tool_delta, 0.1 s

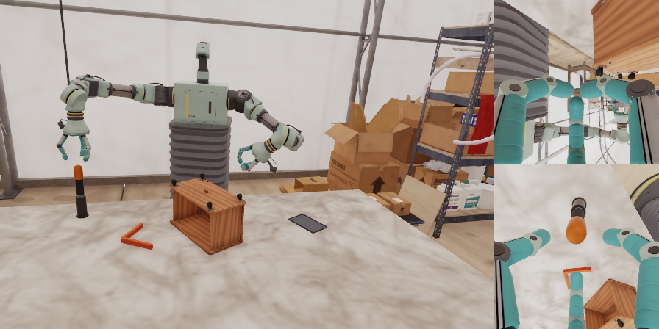R -661 435 1301, -2 100 -4, 83 4 56, 70, tips 0 -43 146, 37 21 146, -37 21 146. L 2 458 1376, -72 65 26, 1 38 -93, 10, tips 0 13 132, 11 -6 133, -11 -7 133. Base. Camera 705, 2 31 95, 100 -6 0

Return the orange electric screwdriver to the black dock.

R500499491500500500501t500500500i500500500m500500500 L500500500t500499500i500500499m500500500 B500500500
